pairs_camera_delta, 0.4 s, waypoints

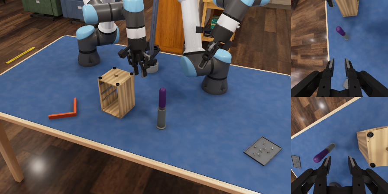R -25 -112 1112, 8 89 44, -69 -27 67, 44. L 232 -137 1021, -44 81 39, 40 -22 89, 28. Camera 845, 0 -81 -59

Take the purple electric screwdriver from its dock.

R: position x=+29 y=-3 z=-9 rotation rx=-5.2 ry=-21.6 rz=-11.6 grip=+3 | L: position x=+0 y=+0 z=+0 rotation rx=+0.1 ry=+0.0 rz=+0.0
